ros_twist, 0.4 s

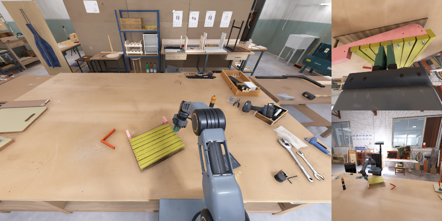R 591 98 854, -17 29 -94, -87 -50 0, 6. Base. Camera 25 167 1507, 76 1 -65, 1 -100 0

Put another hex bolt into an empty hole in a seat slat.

twist: {linear: {x: 0.003, y: -0.005, z: -0.019}, angular: {x: 0.00, y: 0.00, z: 0.01}}
gripper: {position: 0.000}
cmd_vel: {linear: {x: 0.000, y: 0.000}, angular: {z: 0.000}}
